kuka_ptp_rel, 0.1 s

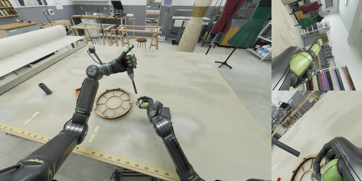R joints -2 7 -28 129 -8 -51 102, 453 -7 931, 50 83 -23, 82 -54 -16, 0, tips 18 41 106, 19 53 107, 7 45 63, -10 43 56, -22 42 51. L joints 41 12 -16 95 99 -56 64, 507 -8 1176, -36 -86 37, -88 44 17, 0, tips 65 -95 79, 22 -35 69, 5 -34 69, -11 -33 69, -29 -46 76. Torso joints 394. Base. Head 0 45. Camera 103 1 1365, 71 0 -71, 0 -100 0

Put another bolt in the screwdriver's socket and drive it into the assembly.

R: PTP_REL {A1 0.89, A2 -0.66, A3 -1.09, A4 0.10, A5 -2.46, A6 -2.00, A7 1.15}
L: PTP_REL {A1 0.00, A2 0.00, A3 -0.02, A4 0.05, A5 -0.04, A6 0.02, A7 0.04}
